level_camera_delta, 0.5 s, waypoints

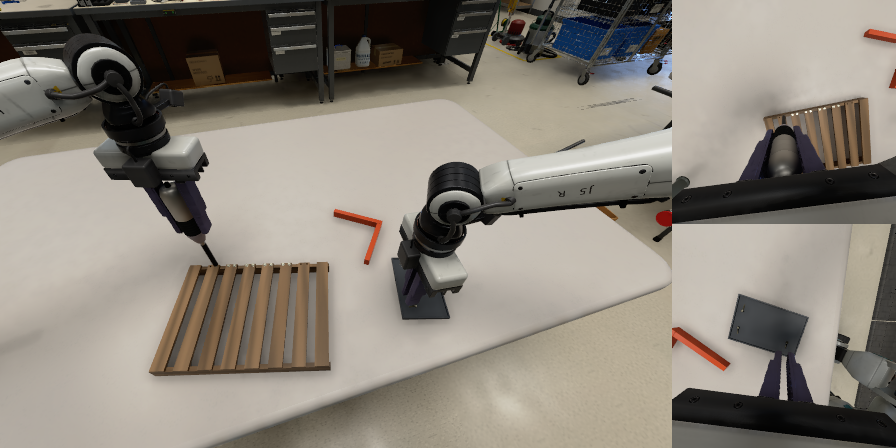R 145 482 250, 0 100 0, 18 0 -98, 10. L -263 371 332, 0 100 -2, 100 0 -3, 36. Base. Head 1 48. Camera 538, 0 74 67, 100 0 0

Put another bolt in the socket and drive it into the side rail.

R501501500 L499505500500500500490 B500500500
